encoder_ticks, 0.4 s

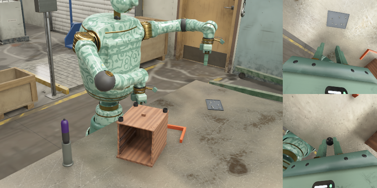R joints 80 27 -106 124 -147 96 14, 315 -76 59, 1 0 -100, 86 -52 1, 22. L joints 107 74 -92 107 -125 117 23, 441 402 267, 0 -1 -100, 49 -87 0, 36. Torso joints 310. Base. Camera 1248 -1213 809, -58 71 -40, 77 64 3
2955,2354,846,3459,376,3143,2204,22,3266,2891,1001,3265,623,3383,2308,36,310,0,0,2048

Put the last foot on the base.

2970,2434,961,3476,422,3233,2405,0,3267,2889,1000,3263,622,3387,2307,36,310,0,0,2048
